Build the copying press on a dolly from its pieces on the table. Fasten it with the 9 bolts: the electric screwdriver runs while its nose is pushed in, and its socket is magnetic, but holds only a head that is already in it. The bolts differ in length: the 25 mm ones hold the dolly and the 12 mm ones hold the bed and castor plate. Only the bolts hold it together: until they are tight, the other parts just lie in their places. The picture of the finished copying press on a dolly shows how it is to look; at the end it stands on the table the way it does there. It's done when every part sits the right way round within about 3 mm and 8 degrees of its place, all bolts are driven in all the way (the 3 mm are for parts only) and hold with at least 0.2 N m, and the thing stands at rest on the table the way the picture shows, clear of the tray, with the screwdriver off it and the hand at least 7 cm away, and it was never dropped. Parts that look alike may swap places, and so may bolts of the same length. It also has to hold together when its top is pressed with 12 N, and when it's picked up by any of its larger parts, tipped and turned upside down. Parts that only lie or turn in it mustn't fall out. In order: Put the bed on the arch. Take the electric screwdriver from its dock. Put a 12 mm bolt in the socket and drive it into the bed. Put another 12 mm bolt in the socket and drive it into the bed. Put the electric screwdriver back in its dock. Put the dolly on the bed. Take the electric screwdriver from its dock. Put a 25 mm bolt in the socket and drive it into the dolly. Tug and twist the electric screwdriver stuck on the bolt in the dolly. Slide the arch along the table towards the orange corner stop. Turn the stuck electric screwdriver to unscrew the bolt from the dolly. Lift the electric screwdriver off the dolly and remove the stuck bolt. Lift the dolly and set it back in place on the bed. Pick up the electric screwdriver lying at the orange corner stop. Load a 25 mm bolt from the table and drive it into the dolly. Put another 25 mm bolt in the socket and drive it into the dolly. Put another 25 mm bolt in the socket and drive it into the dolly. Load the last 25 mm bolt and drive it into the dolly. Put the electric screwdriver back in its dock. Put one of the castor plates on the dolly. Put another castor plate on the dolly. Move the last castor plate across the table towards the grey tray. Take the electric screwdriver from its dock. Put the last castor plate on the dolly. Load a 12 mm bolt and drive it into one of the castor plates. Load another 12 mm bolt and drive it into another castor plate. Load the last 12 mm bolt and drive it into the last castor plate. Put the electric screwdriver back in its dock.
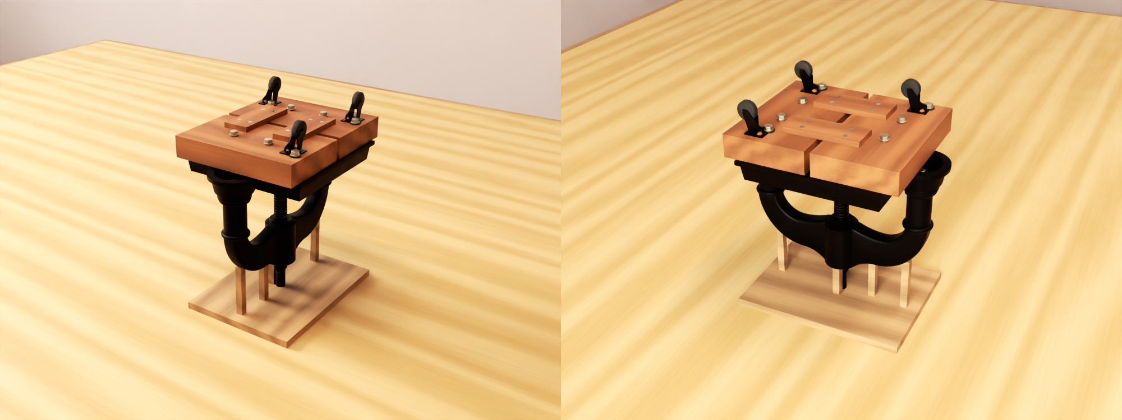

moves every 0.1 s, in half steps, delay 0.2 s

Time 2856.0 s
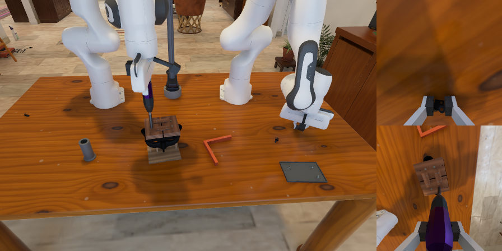C539 R469586406500600499497499400032e404499501 L634662449500600499413500548015e588514473

R500508500
hold
hold
R500508500
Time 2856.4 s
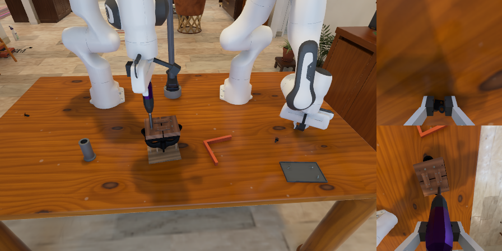C539 R469586405500600499497499400032e404499501 L634662449500600499413500548015e588514473

hold
hold
hold
R499508501
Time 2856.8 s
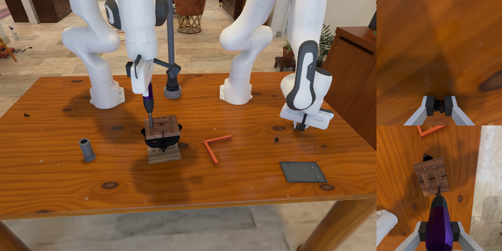C539 R469586405500600500497500400032e404499500 L634662449500600499413500548015e588514473

hold
R499508501
hold
hold
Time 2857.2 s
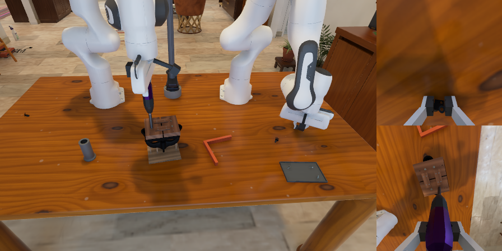C539 R469587405500600499497499400032e404499501 L634662449500600499413500548015e588514473

hold
R500508500
hold
hold
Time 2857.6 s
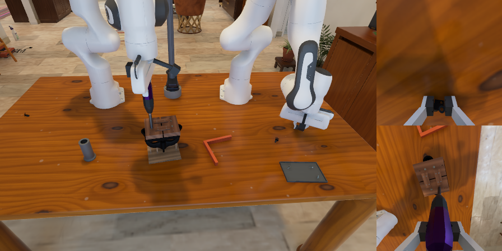C539 R469587405500600499497499400032e404499501 L634662449500600499413500548015e588514473

hold
hold
hold
hold
